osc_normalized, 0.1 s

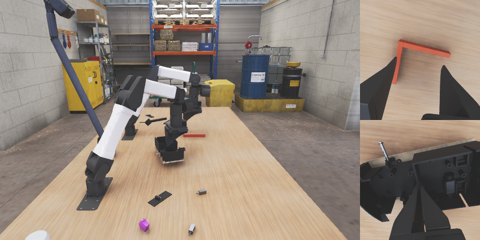R 310 -19 69, -1 -1 -100, -30 96 -1, 2. L 399 292 105, -8 0 -100, -3 100 1, 75. Camera 368 -1014 498, 0 96 -30, 100 -1 -1

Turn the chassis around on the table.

[-0.013, -0.006, 0.008, 0.004, -0.002, 0.102, 1.00, 0.000, 0.000, 0.000, 0.000, 0.000, 0.000, -1.00]
